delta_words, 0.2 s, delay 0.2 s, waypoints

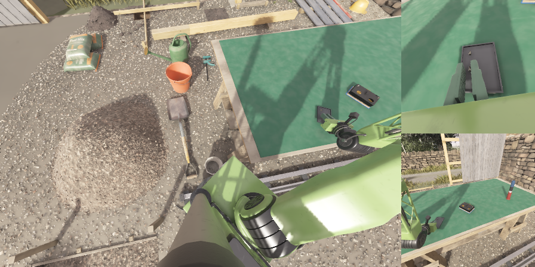R 721 690 387, 13 48 87, 99 0 -14, 13. Base. Camera 713, 0 93 36, 100 0 0

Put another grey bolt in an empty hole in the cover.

R down 8 away 8 cw 3 B499500500
